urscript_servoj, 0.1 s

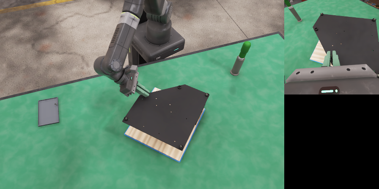R joints 54 43 73 46 81 63, 450 -339 151, 47 55 -69, 76 -65 -1, 6. Torso joints 380. Camera 996 -699 1057, -49 31 -81, 53 85 0
servoj([0.9359, 0.7529, 1.2667, 0.8056, 1.4194, 1.0958])
rq_move(241)
set_torso([0.380])

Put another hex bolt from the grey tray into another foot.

servoj([0.9437, 0.7638, 1.2650, 0.8206, 1.4261, 1.0815])
rq_move(243)
